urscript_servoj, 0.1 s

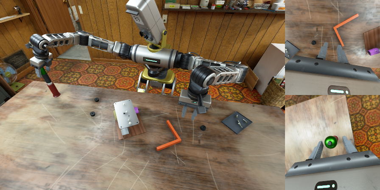R joints 141 67 -128 73 -101 100 -104, 433 -590 192, 7 -42 -90, -99 -17 1, 64. L joints 112 51 -90 89 -76 107 40, 460 279 171, 0 0 -100, -1 -100 0, 30. Torso joints 219. Base. Camera 871 215 635, -69 -25 -68, -34 94 -1
servoj([2.4577, 1.1745, -2.2394, 1.2785, -1.7628, 1.7400, -1.8090]) # right
rq_move(108) # right
servoj([1.9604, 0.8925, -1.5721, 1.5563, -1.3256, 1.8702, 0.6971]) # left
rq_move(184) # left
set_torso([0.219])
set_base([0.000, 0.000, 0.0000])

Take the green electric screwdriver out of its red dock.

servoj([2.4372, 1.1918, -2.2428, 1.2832, -1.7719, 1.7109, -1.8064]) # right
set_base([0.000, 0.000, -0.0001])
